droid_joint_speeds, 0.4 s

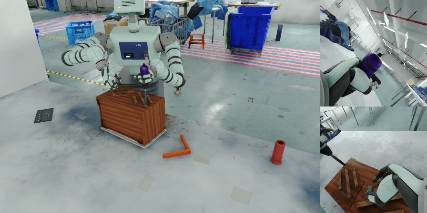R joints 89 40 -52 86 97 -80 129, 609 32 256, -11 80 -59, 83 -25 -49, 4, tips 15 27 91, 15 52 92, 6 37 62. L joints 61 24 -9 87 15 -47 131, 752 151 353, 71 -70 6, -70 -71 1, 0, tips 11 -36 97, 17 -28 98, 5 -37 69. Torso joints 180. Base. Camera 1683 390 750, -86 -13 -49, -13 99 -4

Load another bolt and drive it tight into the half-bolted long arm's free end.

[0.00, 0.00, 0.00, 0.00, 0.00, 0.00, 0.00, 0.95, 0.000, 0.000, 0.000, 0.000, 0.000, 0.000, 0.000, 0.000, 0.000, -0.02, -0.03, 0.01, 0.05, -0.02, -0.05, 0.01, 1.00, 0.000, 0.000, 0.000, 0.000, 0.000, 0.000, 0.000, 0.000, 0.000, 0.000, 0.000, 0.000, 0.000]
